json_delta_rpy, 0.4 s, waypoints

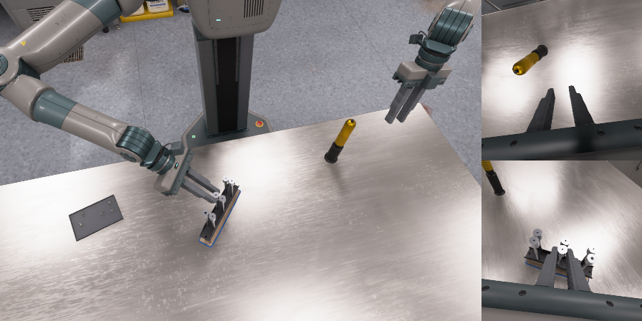R 588 -189 150, 36 61 -71, 86 -51 0, 18. L 524 371 262, 22 -13 -97, 2 99 -13, 30. Camera 922 -217 922, -48 15 -87, 25 97 3

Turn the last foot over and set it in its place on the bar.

{"right": {"position": {"x": -0.1, "y": 0.1, "z": 0.1}, "rotation": {"roll": -0.4, "pitch": 0.1, "yaw": 0.0}, "grip": 0.25}, "left": {"position": {"x": 0.0, "y": 0.4, "z": 0.4}, "rotation": {"roll": -0.2, "pitch": 0.1, "yaw": 0.5}}}
